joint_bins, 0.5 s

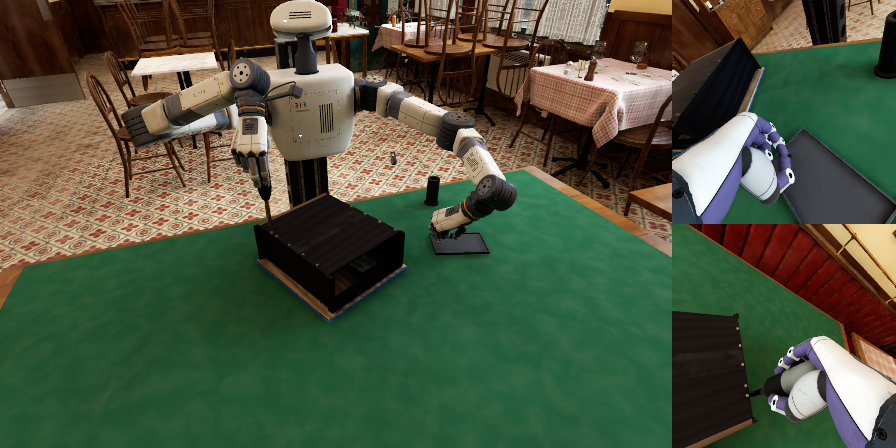R joints 102 50 -73 112 73 -103 71, 530 -225 1036, -5 1 -100, 96 -27 -5, 26, tips 16 23 124, 24 63 125, 6 65 125, -10 43 56, -22 42 51. L joints 80 28 -84 45 115 -105 -104, 584 241 787, -14 11 -98, 60 80 0, 0, tips 18 -39 106, 20 -51 108, 7 -45 64, -10 -42 57, -21 -41 52. Torso joints 561. Base. Camera 1362 -283 1441, -81 22 -55, 29 96 -4

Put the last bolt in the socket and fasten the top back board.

128 128 128 128 128 128 128 30 128 128 128 128 128 128 128 128 128 128 128 128 128 128 128 127 150 132 152 141 160 193 0 128 128 128 128 128 128 128 128 128 128 128 128 128 128 128 128 128 128 128
